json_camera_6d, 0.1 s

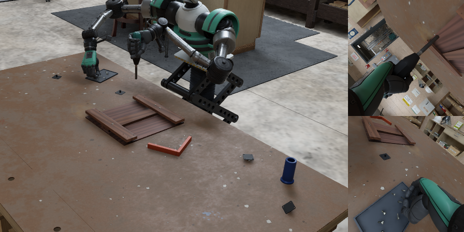R -389 -194 2358, 19 86 47, -14 50 -85, 0, tips 17 37 106, 19 58 108, 6 44 74, -10 41 66, -22 39 59. L -166 -262 1958, -5 58 -82, 98 -14 -16, 0, tips 37 -66 101, 20 -35 73, 5 -33 72, -9 -28 69, -21 -27 68. Base. Camera 1714, 5 -88 -47
{"right": {"position": [-0.389, -0.194, 2.358], "rotation": [0.972, -0.095, -0.213, -0.138, 0.501, -0.854], "gripper": 0.000, "thumb": [0.017, 0.037, 0.106], "index": [0.019, 0.058, 0.108], "middle": [0.006, 0.044, 0.074], "ring": [-0.010, 0.041, 0.066], "little": [-0.022, 0.039, 0.059]}, "left": {"position": [-0.166, -0.262, 1.958], "rotation": [0.211, 0.804, 0.556, 0.976, -0.144, -0.163], "gripper": 0.000, "thumb": [0.037, -0.066, 0.101], "index": [0.020, -0.035, 0.073], "middle": [0.005, -0.033, 0.072], "ring": [-0.009, -0.028, 0.069], "little": [-0.021, -0.027, 0.068]}, "base": [0.000, 0.000, 0.000]}

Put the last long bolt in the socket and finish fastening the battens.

{"right": {"position": [-0.388, -0.187, 2.359], "rotation": [0.972, -0.096, -0.213, -0.138, 0.500, -0.855], "gripper": 0.000, "thumb": [0.018, 0.037, 0.106], "index": [0.018, 0.057, 0.108], "middle": [0.006, 0.043, 0.073], "ring": [-0.010, 0.041, 0.066], "little": [-0.021, 0.039, 0.059]}, "left": {"position": [-0.166, -0.262, 1.958], "rotation": [0.212, 0.800, 0.562, 0.976, -0.143, -0.164], "gripper": 0.000, "thumb": [0.034, -0.071, 0.099], "index": [0.022, -0.042, 0.053], "middle": [0.005, -0.042, 0.055], "ring": [-0.010, -0.041, 0.048], "little": [-0.022, -0.039, 0.047]}, "base": [0.000, 0.000, 0.000]}
